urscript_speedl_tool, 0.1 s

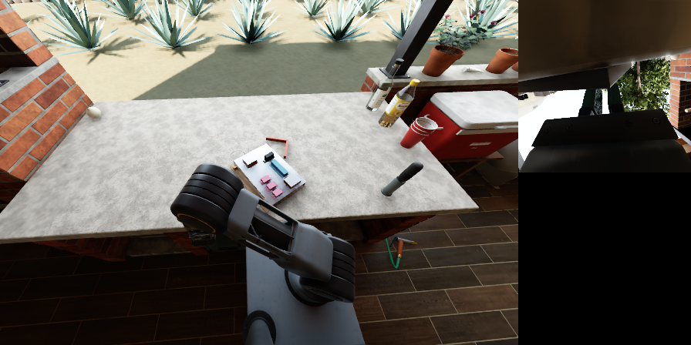R -230 681 331, -24 47 85, -96 0 -27, 12. Base. Head -4 54. Camera 716, 0 81 59, 100 0 0

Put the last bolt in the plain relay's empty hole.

speedl(in_tool([0.018, -0.005, 0.011, 0.00, 0.00, 0.00]), a=5)
rq_move(223)
set_base([0.000, 0.000, 0.00])
set_head([0.00, 0.00])
